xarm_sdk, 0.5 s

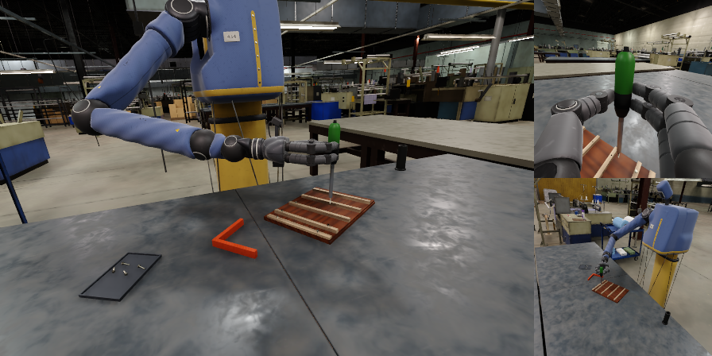R 769 57 227, 49 87 -2, 87 -49 -1, 23, tips 0 -23 176, 15 22 178, -15 22 178. Base. Camera 1343 -292 374, -91 27 -31, 30 95 -6
arm.set_servo_cartesian([769.4, 56.5, 226.5, -156.0, -88.5, 36.8])
arm.set_gripper_position(127)
arm.move_thumb(0.0, -23.3, 176.4)
arm.move_index(15.2, 22.1, 177.7)
arm.move_middle(-15.2, 21.9, 177.6)
base.move(0.0, 0.0, 0.0)

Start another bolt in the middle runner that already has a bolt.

arm.set_servo_cartesian([763.2, 93.3, 189.8, -36.6, -89.4, -82.7])
arm.set_gripper_position(44)
arm.move_thumb(0.0, 1.1, 166.0)
arm.move_index(15.2, 3.0, 170.7)
arm.move_middle(-15.2, 1.0, 168.7)
